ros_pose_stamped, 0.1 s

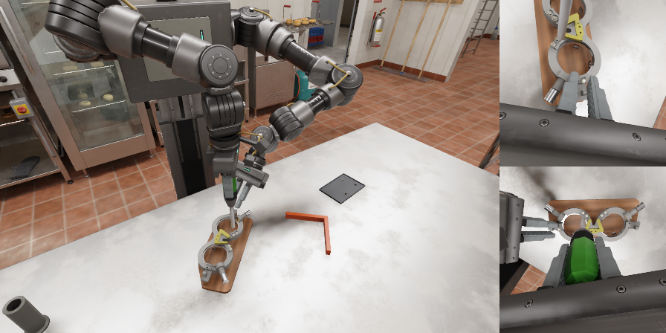R 535 15 213, 1 1 -100, 91 -41 1, 33. L 466 47 87, 32 -60 -73, -82 -57 11, 14. Base. Camera 1018 -119 642, -75 29 -59, 38 93 -2
right_pose: {position: {x: 0.5354, y: 0.0153, z: 0.2134}, orientation: {x: 0.841, y: 0.541, z: 0.006, w: 0.000}}
right_gripper: {position: 0.0329}
left_pose: {position: {x: 0.4657, y: 0.0470, z: 0.0873}, orientation: {x: 0.834, y: -0.413, z: 0.297, w: 0.215}}
left_gripper: {position: 0.0140}
base: {forward: 0.0000, left: 0.0000, turn_left: 0.000}

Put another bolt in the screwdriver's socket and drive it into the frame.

right_pose: {position: {x: 0.5039, y: 0.0283, z: 0.2306}, orientation: {x: 0.893, y: 0.451, z: 0.006, w: 0.001}}
right_gripper: {position: 0.0012}
left_pose: {position: {x: 0.4673, y: 0.0954, z: 0.0951}, orientation: {x: 0.877, y: -0.370, z: 0.228, w: 0.207}}
left_gripper: {position: 0.0122}
base: {forward: -0.0001, left: 0.0000, turn_left: 0.000}
